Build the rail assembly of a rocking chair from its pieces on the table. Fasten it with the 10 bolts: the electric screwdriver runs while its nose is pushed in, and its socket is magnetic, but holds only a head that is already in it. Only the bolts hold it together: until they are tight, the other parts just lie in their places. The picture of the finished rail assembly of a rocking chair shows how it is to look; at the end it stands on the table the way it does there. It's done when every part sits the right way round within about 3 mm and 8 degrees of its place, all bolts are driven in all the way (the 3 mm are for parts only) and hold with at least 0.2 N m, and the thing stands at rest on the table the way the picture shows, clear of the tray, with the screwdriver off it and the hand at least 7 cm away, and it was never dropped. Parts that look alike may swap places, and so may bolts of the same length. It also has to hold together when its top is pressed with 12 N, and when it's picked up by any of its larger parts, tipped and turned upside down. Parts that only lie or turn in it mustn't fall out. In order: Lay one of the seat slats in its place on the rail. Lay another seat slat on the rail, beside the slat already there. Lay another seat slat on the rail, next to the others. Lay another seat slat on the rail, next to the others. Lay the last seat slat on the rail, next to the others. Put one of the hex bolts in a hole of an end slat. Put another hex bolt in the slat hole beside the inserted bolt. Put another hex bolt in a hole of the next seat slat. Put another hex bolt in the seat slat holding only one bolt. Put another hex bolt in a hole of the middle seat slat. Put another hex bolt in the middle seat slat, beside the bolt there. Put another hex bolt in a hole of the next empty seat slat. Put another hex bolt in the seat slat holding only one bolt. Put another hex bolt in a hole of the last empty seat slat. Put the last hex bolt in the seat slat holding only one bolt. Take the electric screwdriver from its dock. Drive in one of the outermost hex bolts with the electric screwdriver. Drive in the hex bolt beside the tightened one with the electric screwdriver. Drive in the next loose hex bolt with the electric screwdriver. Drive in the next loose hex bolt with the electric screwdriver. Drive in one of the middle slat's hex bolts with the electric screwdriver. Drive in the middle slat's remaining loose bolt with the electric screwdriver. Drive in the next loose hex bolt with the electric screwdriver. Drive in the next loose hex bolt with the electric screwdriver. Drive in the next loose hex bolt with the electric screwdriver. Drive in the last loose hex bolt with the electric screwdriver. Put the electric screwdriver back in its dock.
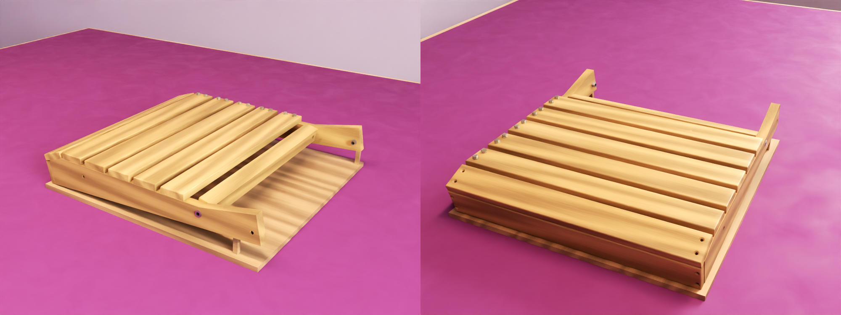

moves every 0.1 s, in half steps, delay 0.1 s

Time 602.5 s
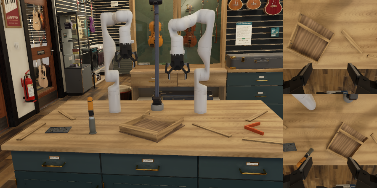C514 R474561668500600501599500485085e440480741 L549576635500600499599500486085e604484692

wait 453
L500500500500500500495
L508504499500496500500
L519510498500492500500
L542518496500482500500
L562526496500472500491
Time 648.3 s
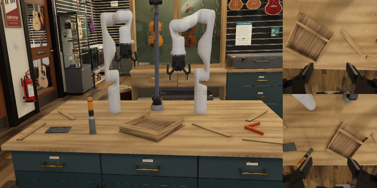C514 R474561668500600501599500485085e440480741 L552577634500600499599500490080e605484692

L576534494500466500500
L581538495500464500500
L583538496500462500500
L580538502500460500492
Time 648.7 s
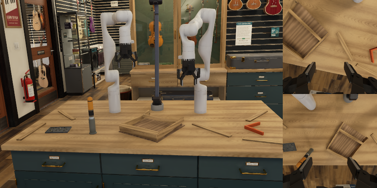C514 R474561668500600501599500485085e440480741 L570586633500600499598500518072e608482699

L580536503498460501500
L581534505498462501500
L584534506500462500500
L584534506500462500491
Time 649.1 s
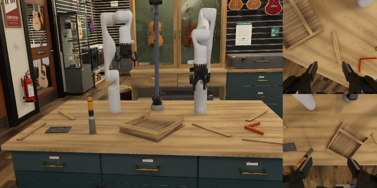C514 R474561668500600500599500485085e440480741 L586593634500600499591500542064e610482703

L583534509500462500500
L582534512500462500500
L581536514500462500500
L582538516499460498494
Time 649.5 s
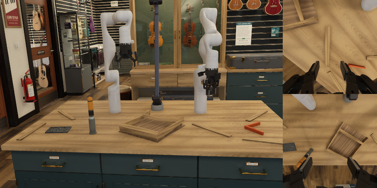C514 R474561668500600500599500485085e440480741 L604600636500600499575500566055e611481705

L579538520499460498500
L577536520500462500500
L575536521500462500500
L576538523499462498500
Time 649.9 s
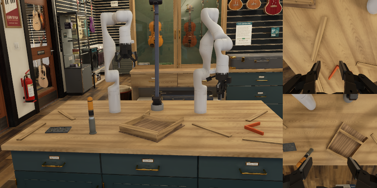C514 R474561668500600500599500485085e440480741 L620608640500600500554500584049e614482704

L574538524499462498500
L575536526500462500500
L572536529500460500500
L572538534499460498500
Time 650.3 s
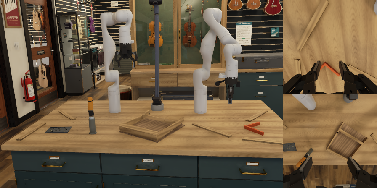C514 R474561668500600500599500485085e440480741 L639617646501600500524500597049e619483700

L571540536499462498500
L573538535499462498500
L571538536500462500500
L572536538500462500500
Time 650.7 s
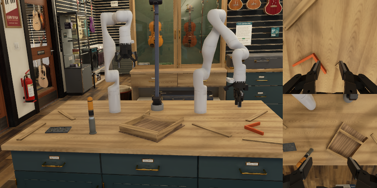C514 R474561668500600500599500485085e440480741 L654625654501600500496500600049e626485697

L571536541500462500500
L572534542499460498500
L571536545499462498500
L570536548499462498500
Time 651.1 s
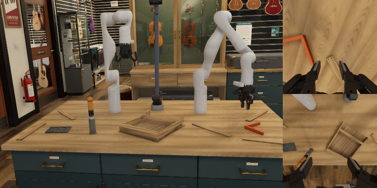C514 R474561668500600500599500485085e440480741 L667632662501600500471500596049e633488694

L568538553500462500500
L568536553500462500500
L564534550499462498500
L558532546499466498500
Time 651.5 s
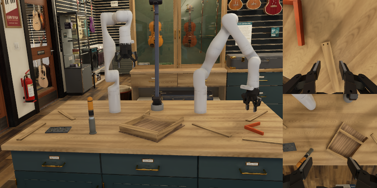C514 R474561668500600500599500485085e440480741 L681640673500600501446500584049e644492693

L546524534500474500500
L529516522500484500500
L515508509499492498500
hold
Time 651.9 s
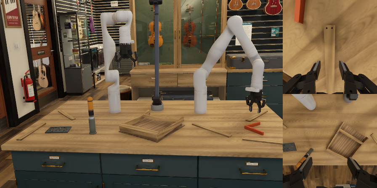C514 R474561668500600500599500485085e440480741 L690644679500600501433500574049e652496694

hold
hold
hold
hold
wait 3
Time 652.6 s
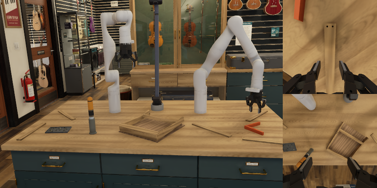C514 R474561668500600501599500485085e440480741 L690645679501600500432501574049e653496694

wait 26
L500500500500500500495
L501508502
L501518502
L500526504
L502526504
L502524504
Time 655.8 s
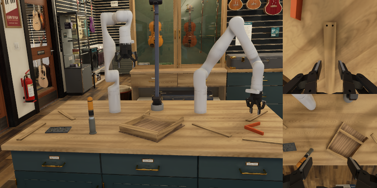C514 R474561668500600501599500485085e440480741 L690648680501600500432500574044e655498693

L501520502
L500514500
L499510498
hold
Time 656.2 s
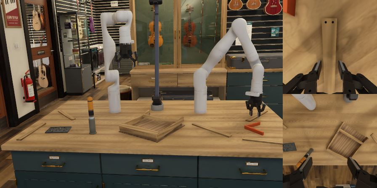C514 R474561668500600501599500485085e440480741 L690652680501600500432500574044e659500692

hold
L500500500500500500478
hold
hold
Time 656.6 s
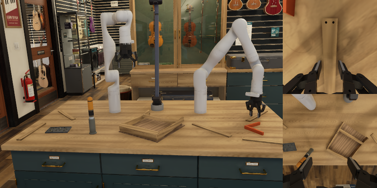C514 R474561668500600501599500485085e440480741 L690653680501600500432500574034e659501692

hold
hold
hold
hold
L500500500
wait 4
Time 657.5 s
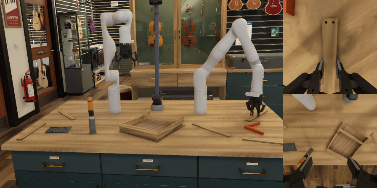C514 R474561668500600501599500485085e440480741 L691653680501600500432500574031e660501692

hold
hold
hold
hold
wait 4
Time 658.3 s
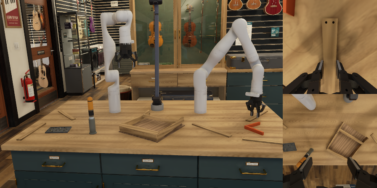C514 R474561668500600501599500485085e440480741 L691653680501600500432500573031e660501692

hold
hold
hold
hold
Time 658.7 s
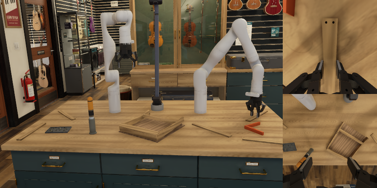C514 R474561668500600501599500485085e440480741 L691653680501600500432500573031e660501692

hold
hold
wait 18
R499500498499502498500 L500492500
R499500494500506496492 L500478500
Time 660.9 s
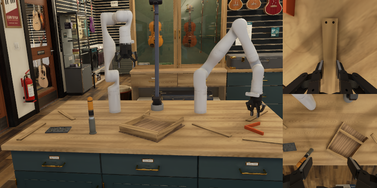C514 R474561668500600501599500485085e440480741 L691653680501600500432500573031e660501692

R498502486500514491500 L495452498501500502500
R496504476500522485500 L485428496502500505500
R495506469500530480500 L464418488502500510500
R496504467501532478492 L438424479503502516500
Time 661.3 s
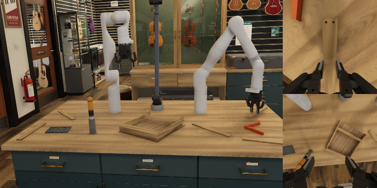C514 R473561664508600500596492473077e440480740 L688641679499600501432499573031e649493696

R497506469503532477500 L418434473504502523500
R497506469503532477500 L413438473504502524500
R500506470505532476500 L411440472504502524500
R500504470505532476492 L409442473502502525500
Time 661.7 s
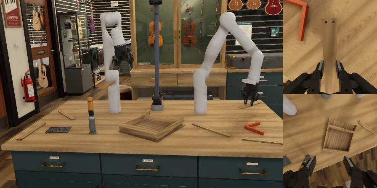C514 R473562657524597498585478451069e440480738 L672627674485599503434487574031e638488699

R501504469507532477500 L404444473503502527500
R502502471507532477500 L406446470503502527500
R502504471509530476500 L401450470503502527500
R505502472509530476493 L397452471504502529500
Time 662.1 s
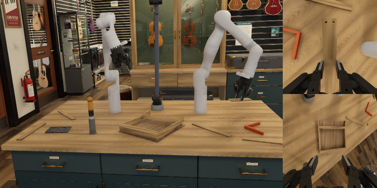C514 R473563652537593496569470434061e439480735 L655617669470595505438476575031e633486700

R507504471511530475500 L395452470504502529500
R507502471513528475500 L396454468502502530500
R507502471515528474500 L396456468501500528500
R507504473515528474494 L396458468502500530500
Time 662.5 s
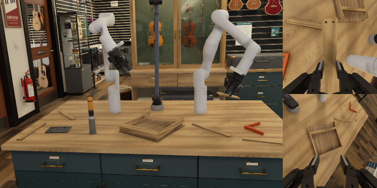C514 R474563645553584494544466417054e438481728 L631606662451587508445462575031e629485700

R508504474515526476500 L394460469502502530500
R511504475517526475500 L391462468502502530500
R514502476519526474500 L392462469502500530500
R513504475519524474500 L397462470502500530500
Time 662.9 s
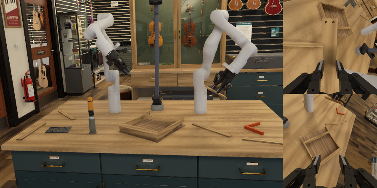C514 R476564640565576492524470408048e436482723 L611599656437577510453452574031e628485698

R514504476519522474500 L399462471502500530500
R516506477522522475500 L399462471501502528500
R519504478522522475500 L399462471502500530500
R518506477522520475500 L397466471502500530500
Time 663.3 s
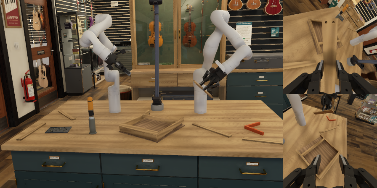C514 R478565635576564490503482402048e434484716 L590591650423563512464443574031e628486694

R516504477523520474500 L397468471502500530500
R517504479525518473500 L392470469502500530500e497514455
R520500480525516472500 L394472469502500530500
R522502481525516473500 L394474469502500530500
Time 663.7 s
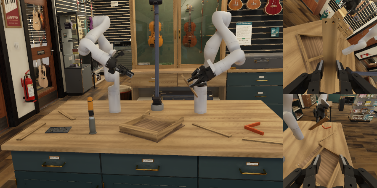C514 R483566630586549489486503401048e431488706 L565583644411544514479435573031e628490683

R522502481525514473500 L394476469502498530500
R521502479525514473500 L391478468502498530500
R521504479528512474500 L391484468502498530500
R526502484528510474500 L390490466502498530500
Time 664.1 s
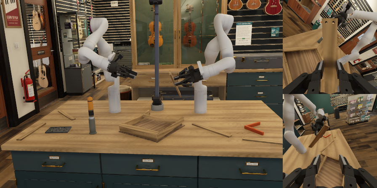C514 R487567626593534487478525406048e428492698 L543579637404525515493431572031e628497670

R527504486527510473500 L395496466501498528500
R526504484529510472500 L403500469502498525500
R528504483530508474500 L423502475503498521500
R530502484530504474500 L447504484502498514500
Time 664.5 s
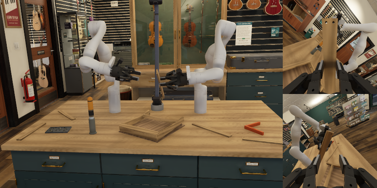C514 R493567623597519487479549415048e426497689 L521578631401506516507429571031e625508653

R531502486528504474500e499532454 L474502492501498508500
R527504486526504475500 L490502498500498504500
R522500490520502480500
R515502493514502487500
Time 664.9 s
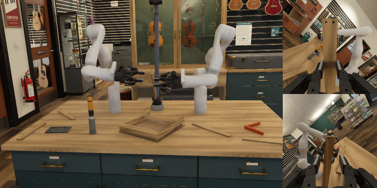C514 R499568621599505487487566426048e425502682 L516578629401501515510430570031e624511650

R509498496507502492500 L500500500
hold
hold
hold
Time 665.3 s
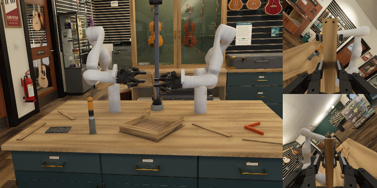C514 R501568620599500486490572431048e425504679 L516578629401501515510430571031e624511650

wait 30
R502500499500500500495
R511500500
R523500498
R531498497
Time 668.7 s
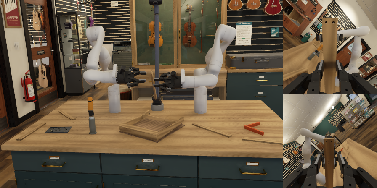C514 R503568619599500486490571431043e426504679 L516578629401501515510430571031e624511650

R531496495
R527498497
R522498499
R511500500
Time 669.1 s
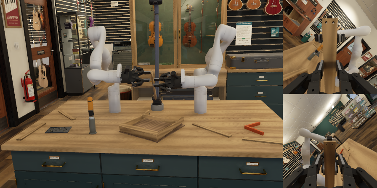C514 R508567619599500486491571431043e428504679 L516578629401501515510430571031e624511650

R504500500
hold
R502500499
R500500500500500500479
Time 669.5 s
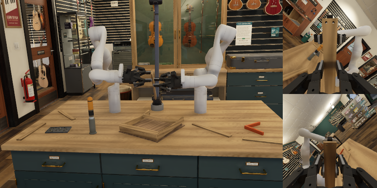C514 R510567619599500486490571431043e429504679 L516578629401501515510430571031e624511650

R500500500
hold
hold
hold
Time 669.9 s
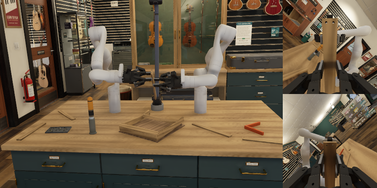C514 R510567619599500486490571431031e429504679 L516578629401501515510430571031e624511650

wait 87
L500500500500500500517
hold
hold
hold
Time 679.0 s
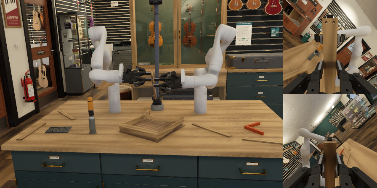C514 R510567619599500486490571431031e429504679 L516578629401501515510430570043e624511650

hold
hold
L502500499
L510500498
L526502495
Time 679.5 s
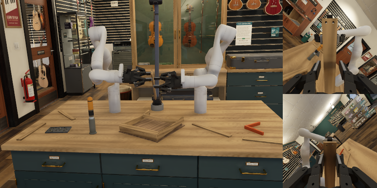C514 R510567619599500486490571431031e429504679 L517578629401501515510430570048e625511650

R487500501 L552506490499500498500
R476498504503500501500 L576510484496500495500
R474488510513502505500 L586524477487502486500
R484478518524502509500 L589538473481502478500
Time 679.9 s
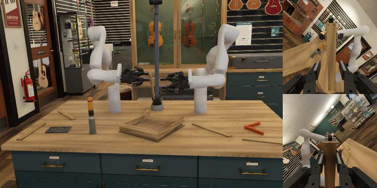C514 R507567619599501486490573432031e428504679 L529580627401504514508431572048e629511652

R496472521531502510500 L585546471477504473500
R504472523534502511500 L585548469477504473500
R506474524533504514500 L581546470476506471500
R504476523533504516500e530462561 L585546471476506471500
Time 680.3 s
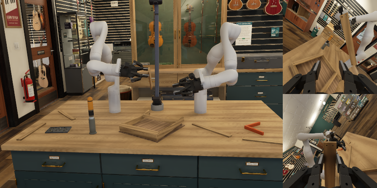C514 R506561625598513485482586453031e431494693 L549591620405527514497445583048e634507657

R503482521535506515500 L585546471476508471500
R505484520534506513500 L587548470478508470500
R502488519533508514500 L584546471478510470500
R500494520533508514500 L585544471478510470500
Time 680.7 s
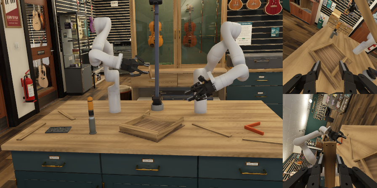C514 R506558629595526486471593477031e435489703 L567600613413548513492461592048e635506659

R500498520535510515500 L587544470478510470500
R499502518535512515500 L585546471480512470500
R498504516533512516500 L586550472480514470500
R498508514533514516500 L588550472480516470500
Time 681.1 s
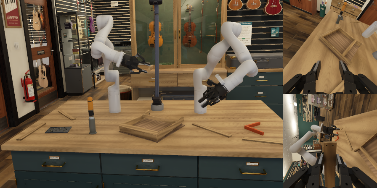C514 R506558633592538486462593500031e437486709 L584608608424564511493475597048e635506659

R498510516533514516500 L592550470482516469500e491504489
R496512515533516514500 L592548470482516469500
R495516513533516514500 L588546472483516468500
R494518511533518516500 L589546469483518468500
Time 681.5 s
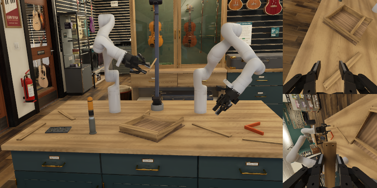C514 R505561637585551487454584529031e440484716 L606619601444582508501491600048e635508657

R495520513532518517500 L589546469485518467500
R495520513531520515500 L591550468485518467500
R491522510529520516500 L590550466488520468500
R491524510529520516500 L590550466488520468500
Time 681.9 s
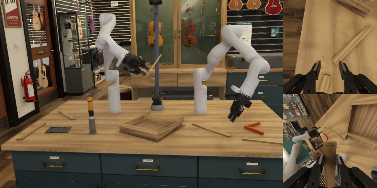C514 R504564639578561488452571551031e441483719 L623628595462592505512499599048e635510654

R491526510529522516500 L593548467490520467500
R491526510529524516500 L593548467490520467500
R491524509527524516500 L587548470492520468500e483522472
R489524505525524517500 L584542471493520470500
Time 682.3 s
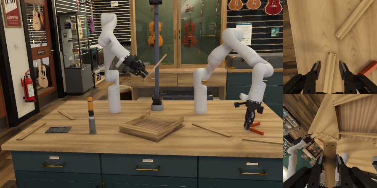C514 R503569642569572490455553572031e443483721 L642638587484599502527502596048e635515649

R489524505525526517500 L566536477495516474500
R489526505525526517500 L545526484495510480500
R489528505523526516500 L520514491497506488500
R488530503523528516500
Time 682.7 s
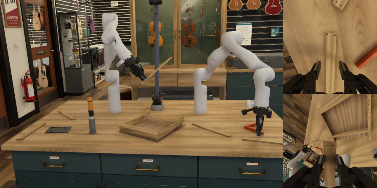C514 R500575643558581492465533588031e445483721 L655644583500600500537500593048e633520644

R486530502521530517500 L500502500
R486534502521530517500
R486536502519530518500
R485538500519530518500 L500500500
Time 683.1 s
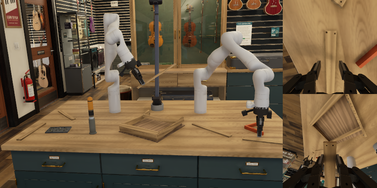C514 R498581643546588494483516597031e448483720 L655644583501600500537500593048e632520644

R482538499516530517500
R482542499516530517500
R483546501516532517500
R482548499514532518500e533510481
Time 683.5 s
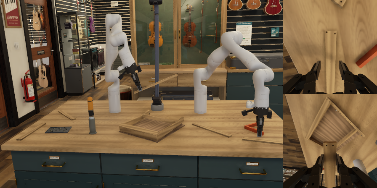C514 R494590643534594496504503600031e451484717 L655644583501600500537500593048e632520644

R480552496513532518500
R478556495511532519500
R478558495511532519500
R478560495508534518500
